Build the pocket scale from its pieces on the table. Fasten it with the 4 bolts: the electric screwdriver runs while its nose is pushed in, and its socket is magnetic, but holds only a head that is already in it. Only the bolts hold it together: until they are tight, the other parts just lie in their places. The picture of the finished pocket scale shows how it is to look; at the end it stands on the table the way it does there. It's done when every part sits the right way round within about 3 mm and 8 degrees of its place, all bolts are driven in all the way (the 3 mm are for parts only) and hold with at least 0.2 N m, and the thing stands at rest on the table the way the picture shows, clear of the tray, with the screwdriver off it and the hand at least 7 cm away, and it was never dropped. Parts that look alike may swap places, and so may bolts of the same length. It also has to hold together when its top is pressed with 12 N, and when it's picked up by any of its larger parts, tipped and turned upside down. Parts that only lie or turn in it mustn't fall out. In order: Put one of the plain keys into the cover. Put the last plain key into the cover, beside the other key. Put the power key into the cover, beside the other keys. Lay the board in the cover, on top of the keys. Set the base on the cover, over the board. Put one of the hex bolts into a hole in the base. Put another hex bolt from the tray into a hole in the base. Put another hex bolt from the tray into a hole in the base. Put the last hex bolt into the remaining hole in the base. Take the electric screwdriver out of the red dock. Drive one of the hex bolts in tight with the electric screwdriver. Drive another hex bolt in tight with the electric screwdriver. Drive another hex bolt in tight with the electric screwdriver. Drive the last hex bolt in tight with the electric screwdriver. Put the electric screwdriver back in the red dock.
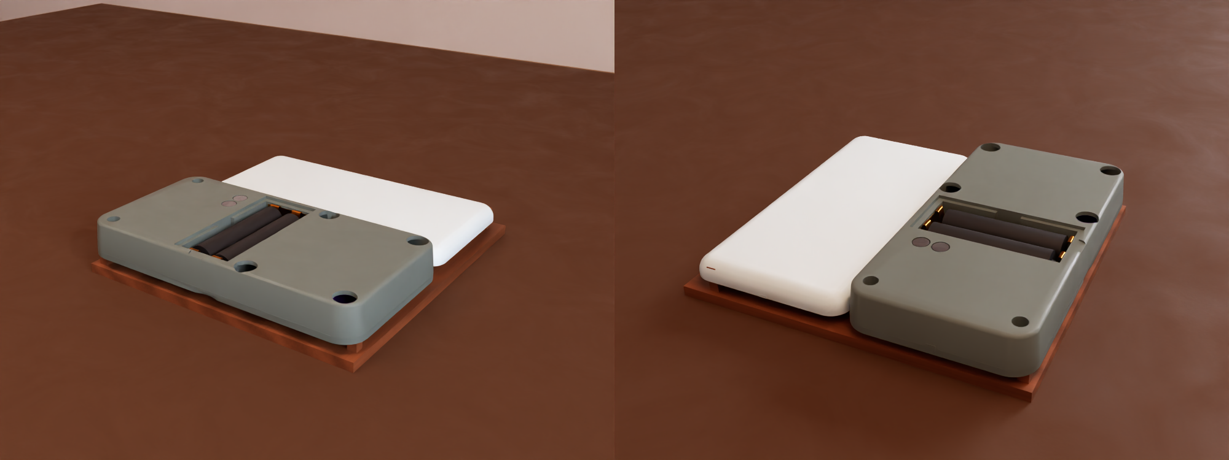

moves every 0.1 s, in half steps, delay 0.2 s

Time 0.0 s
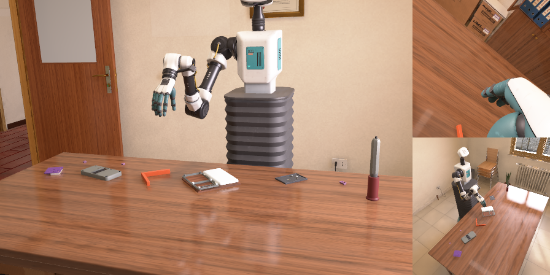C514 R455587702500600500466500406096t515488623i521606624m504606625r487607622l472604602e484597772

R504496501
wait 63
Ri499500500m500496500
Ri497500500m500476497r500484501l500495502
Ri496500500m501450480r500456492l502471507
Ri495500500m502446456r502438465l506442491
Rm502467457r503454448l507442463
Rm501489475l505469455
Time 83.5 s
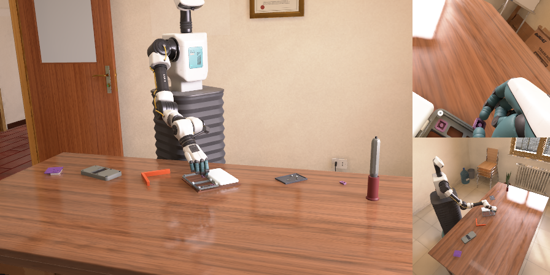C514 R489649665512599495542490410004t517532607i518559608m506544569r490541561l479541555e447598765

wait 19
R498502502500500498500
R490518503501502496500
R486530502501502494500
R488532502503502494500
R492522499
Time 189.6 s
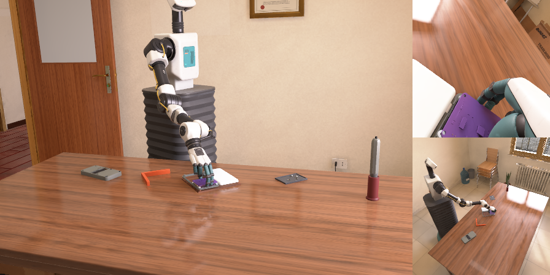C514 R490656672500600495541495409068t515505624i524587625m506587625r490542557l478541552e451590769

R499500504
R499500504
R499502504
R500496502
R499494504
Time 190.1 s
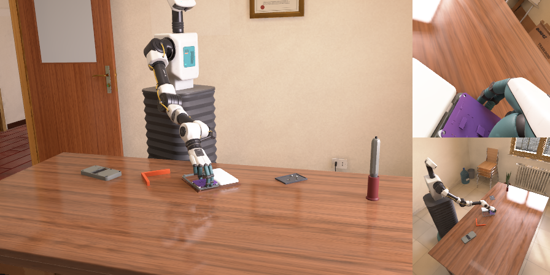C514 R490657672500600495541495409068t515504624i524587625m506587625r490542557l478541552e451590769

hold
hold
hold
hold
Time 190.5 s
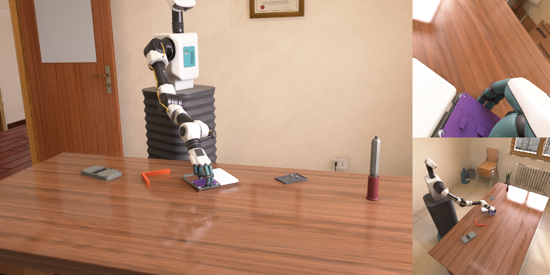C514 R490656672500600495541495409068t515504624i524587625m506587625r490542557l478541552e451590769

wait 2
R500496502t500504500i500498500m500497499
Rt500501500i500499500m500499500
Rt500498500i500502500m500502500
Rt500496500i500504500m500504500
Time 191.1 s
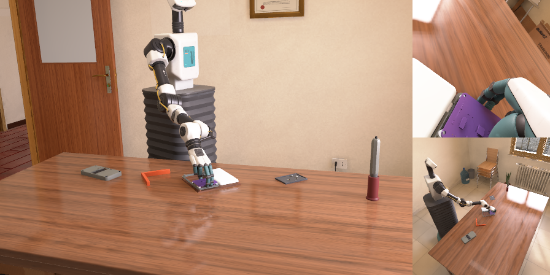C514 R490656672500600495541495409068t515504624i524587625m506587625r490542557l478541552e451590769

Rt500496500i500505500m500505500
Rt500498500i500504500r500500501l500500501
hold
Rt500501500r500497504l501497503
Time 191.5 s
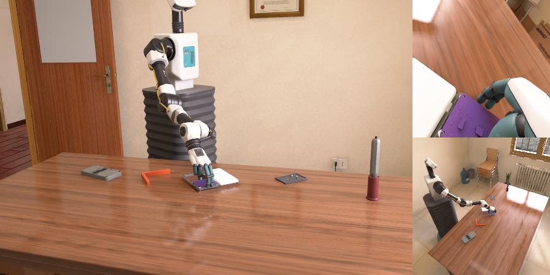C514 R490656672500600495541495409077t515500624i524592625m506592625r490542557l478541552e451590769

Rr500498507l500499505
R499496506l500499505
R499496510r500500504l500500504
R498494512
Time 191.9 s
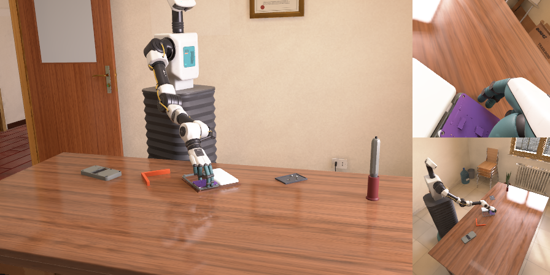C514 R490656672500600495541495409077t515500624i524593625m506593625r490540563l479539557e451590769

R497496510r500500501
R499496506
R500496502t500498500i500502500m500502500
R505494497
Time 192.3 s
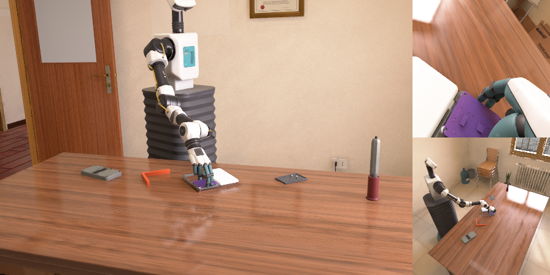C514 R490656674500600495541495409078t515500624i524593625m506593625r490540566l479539560e450592770

R505486495m500502500
R504474499
R502462502
R500454502
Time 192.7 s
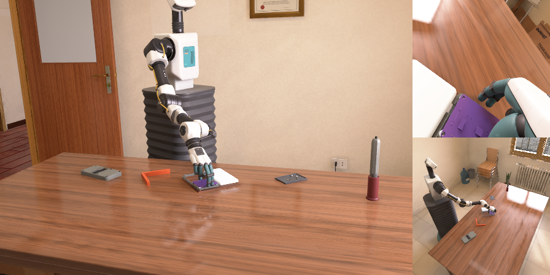C514 R491655673500600495541495409081t515499624i524595625m506595625r490540566l479539560e451591769

R500458502
R500474502
hold
hold
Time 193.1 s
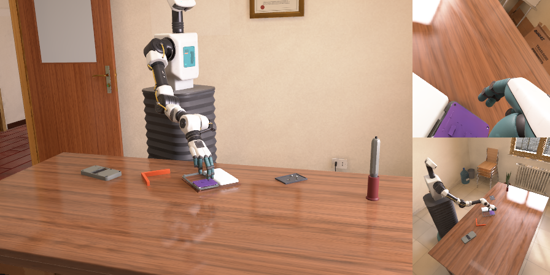C514 R491647673500600495541495409082t515499624i524595625m506595625r490540566l479539560e448592770

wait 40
Rt500499500i499502500m500501500r500500501
Rt500496500i499505500m499503500r500499512l501499504
Rt500492500i498507500m499507500r499507536l501500524
Rt500491499i498505500m498509500r497541553l497522545
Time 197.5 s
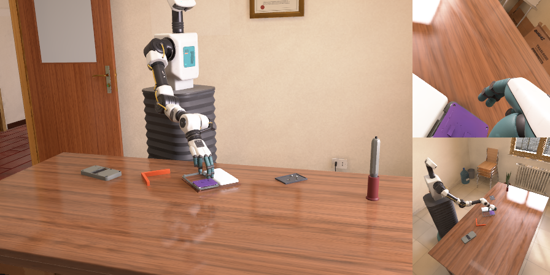C514 R491647673500600495541495409082t515498624i524596625m506595625r490540566l479539560e448592770

Ri498505499m498508500r498559542l492557539
Rr499551517l491560518
Rr500526501l495541497
Rr500514498l500516494
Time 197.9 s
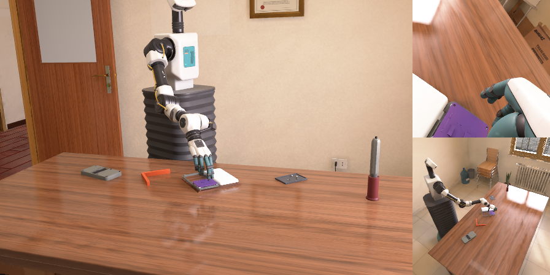C514 R491647673500600495541495409096t515489623i522604625m504605625r488575622l476561606e448591770

Rl501506497
Rr500505499
hold
hold
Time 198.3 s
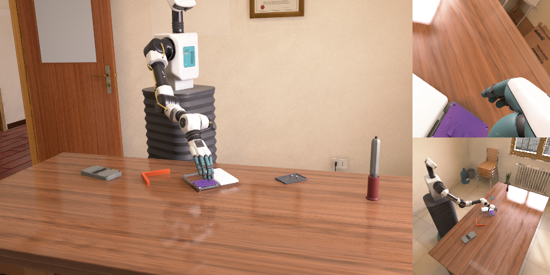C514 R491647673500600495541495409096t515488623i521606624m504606625r488605622l472603603e448591770

hold
B499499500
B496497500
B490493500
B482488500
B476483500
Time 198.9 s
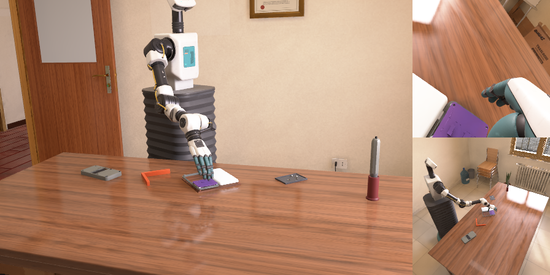C514 R490647673500600495541495409096t515488623i521606624m504606625r488607622l472603603e447592770

B471479500
B466476500
B464474500
B462472500
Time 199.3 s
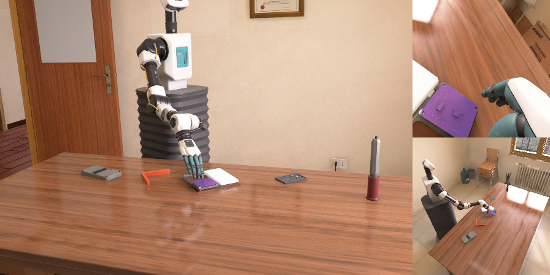C514 R478647675500600495541495409096t515488623i521606624m504606625r488607622l472603603e435592772

B461472500
B461472500
B463474500
B467477500
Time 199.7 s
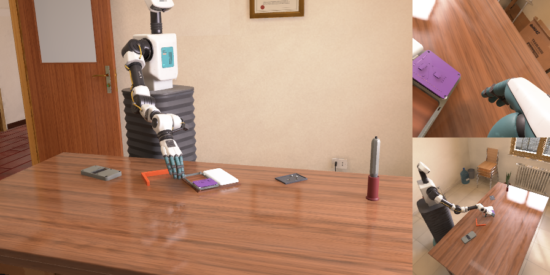C514 R459647678500600495541495409096t515488623i521606624m504606625r488607622l472603603e416592775

B471479500
B476483500
B482487500
B488492500
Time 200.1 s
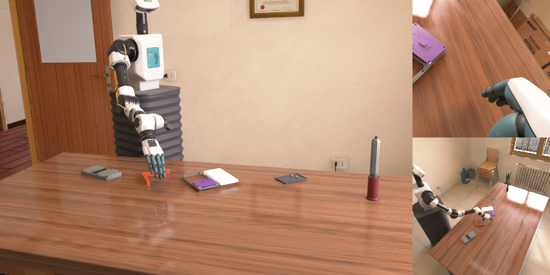C514 R442647680501600495541495409096t515488623i521606624m504606625r488607622l472603603e398592778

hold
hold
hold
hold
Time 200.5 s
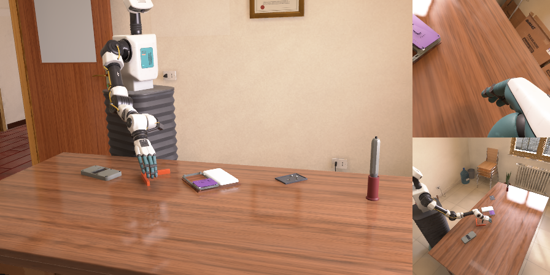C514 R433647682501600495541495409096t515488623i521606624m504606625r488607622l472603603e391592779

hold
hold
hold
hold
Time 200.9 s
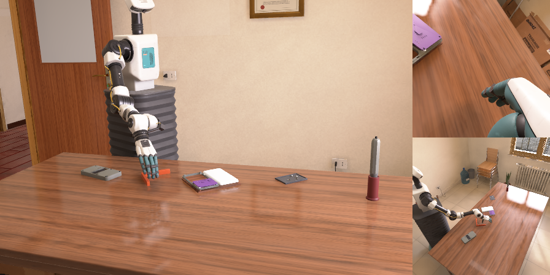C514 R434647682500600495541495409096t515488623i521606624m504606625r488607622l472603603e391591779

hold
hold
hold
hold
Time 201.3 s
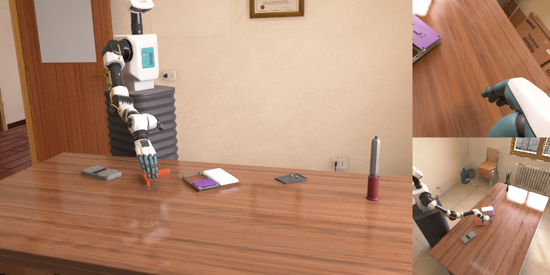C514 R434647682500600495541495409096t515488623i521606624m504606625r488607622l472603603e391591779

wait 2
R491496509500492500500
R480494515500482500500
R469494520500474500500
R464492525500468500500
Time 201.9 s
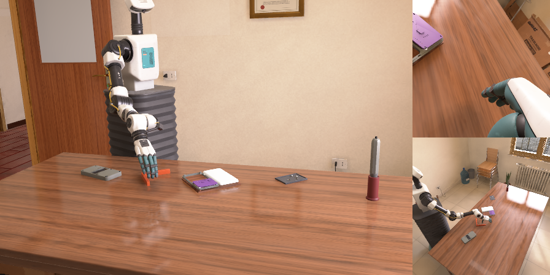C514 R433647682500600495545495411096t515488623i521606624m504606625r488607622l472603603e390592779

R462492527502466500500
R462492529502464500500
R462492527500464500500
R462494527500464498500
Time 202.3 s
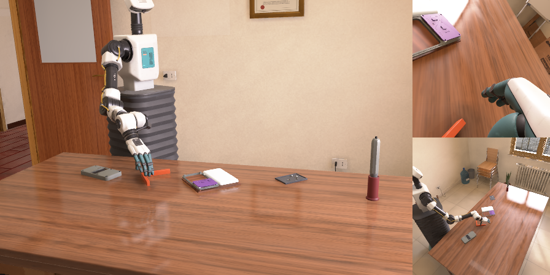C514 R425646687501600495564496423096t515488623i521606624m504606625r488607622l472603603e378594780

R464494529502464498500
R461492531502464500500
R464492529502464500500
R464492527502464500500
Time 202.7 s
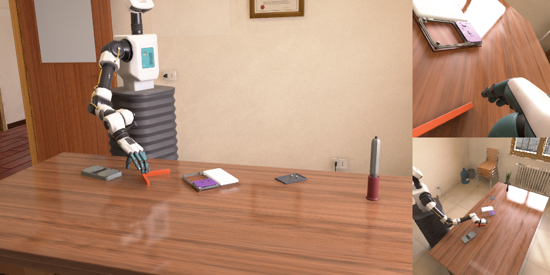C514 R417646693502600496582496443096t515488623i521606624m504606625r488607622l472603603e364593779

R464492529502464500500
R462492529502464500500
R462494529502466500500
R462494529500464500500
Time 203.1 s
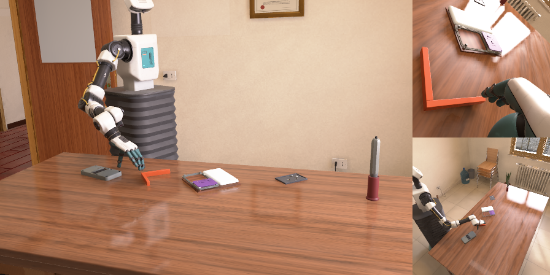C514 R410645699503600498594497467096t515488623i521606624m504606625r488607622l472603603e354589778

R463494531500464500500
R464494529502466500500
R462494529502464500500
R462494527502464500500
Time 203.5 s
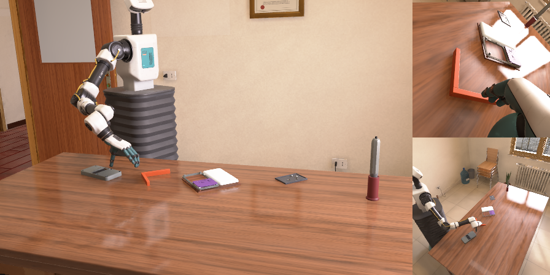C514 R402645704503600498599497489096t515488623i521606624m504606625r488607622l472603603e346584777

R462496529500464500500
R462496529500466502500
R462494529502464502500
R462492527502464500500
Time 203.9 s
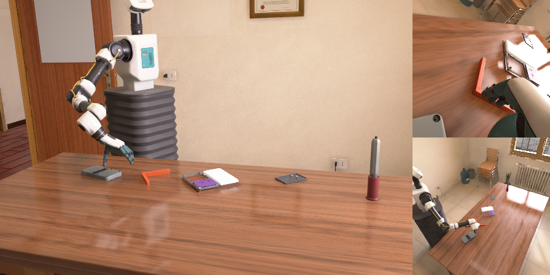C514 R393644710503600499598497519096t515488623i521606624m504606625r488607622l472603603e341580775

R464492527500464500500
R464494527500466502500
R464494529502464502500
R462492529502464502500
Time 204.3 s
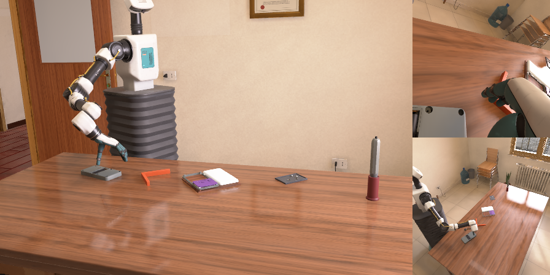C514 R386643715503600500591498541096t515488623i521606624m504606625r488607622l472603603e338577775

R462492529500464502500
R464494527500466500500
R468496526500470500500
R473494521500476502500
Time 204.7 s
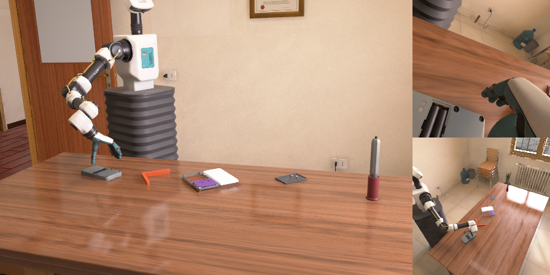C514 R377643721501600500575499566096t515488623i521606624m504606625r488607622l472603603e336575775

R479494517500480502500
R484496516502482500500
R490496511
R495496505500496500500
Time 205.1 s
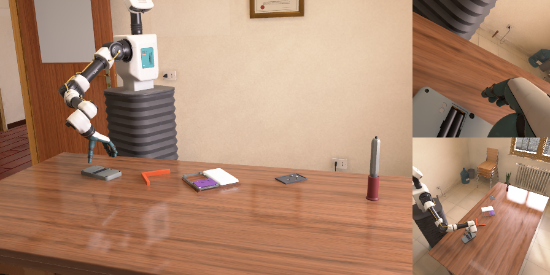C514 R372642725501600501563499578096t515488623i521606624m504606625r488607622l472603603e333573775

R500496502
hold
hold
hold
hold
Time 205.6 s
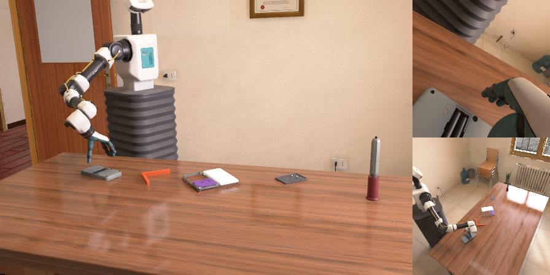C514 R370642726501600501560499580096t515488623i521606624m504606625r488607622l472603603e333573775

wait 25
R499504504
R497524508
R495542509500498502500
R493546509
R495540507
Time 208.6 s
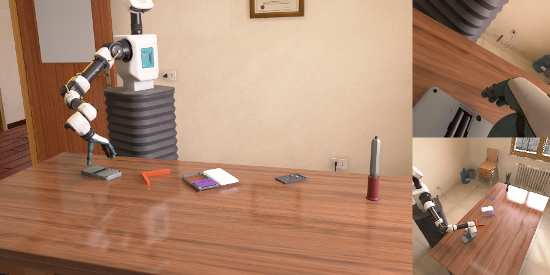C514 R370646726501600501560499580096t515488623i521606624m504606625r488607622l472603603e333574776

R497532506
R499526504
R501520504
R500516502
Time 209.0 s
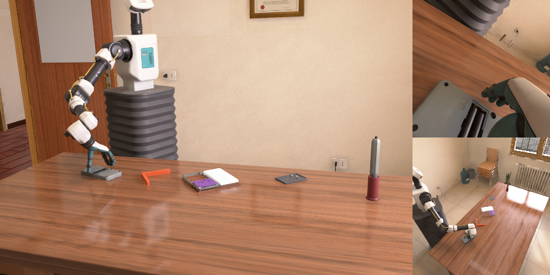C514 R369654727500600501559499580096t515488623i521606624m504606625r488607622l472603603e338580777

R500514502
R500508502
R502502502
hold
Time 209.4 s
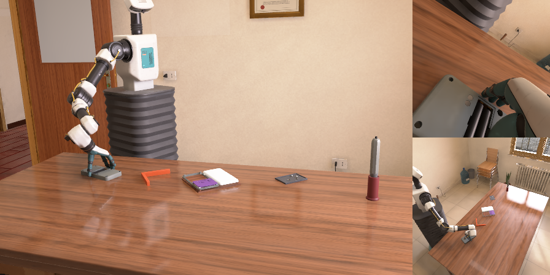C514 R368659727500600501559499580096t515488623i521606624m504606625r488607622l472603603e342582778

hold
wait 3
R500498502
R500502502
R501502504
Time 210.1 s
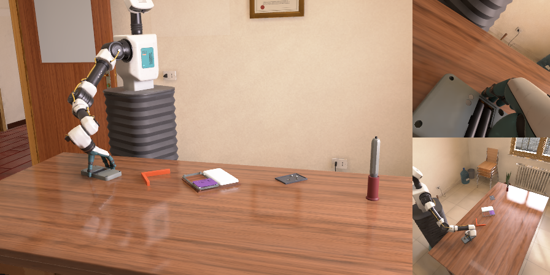C514 R368660727500600501559499581096t515488623i521606624m504606625r488607622l472603603e342583778

R501500504
R502500502
R502502502
R502496502
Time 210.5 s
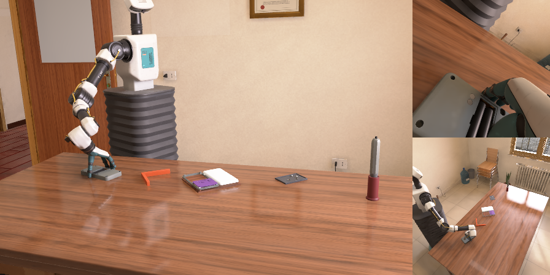C514 R368660727500600501559499581096t515488623i521606624m504606625r488607622l472603603e343583778

hold
hold
hold
hold
hold
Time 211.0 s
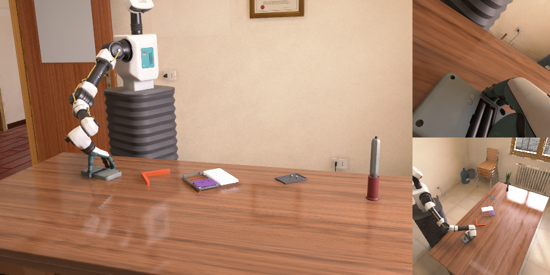C514 R368660727500600501559499581096t515488623i521606624m504607625r488607622l472603603e343583777

hold
R499492504
R499490504t500510501i500495501m500495500r500495500l500496502
hold
R502494502t500508501i500493501m500495500r500496500l500496502
Rt500500501i500499501m500495500r500496500l500495502
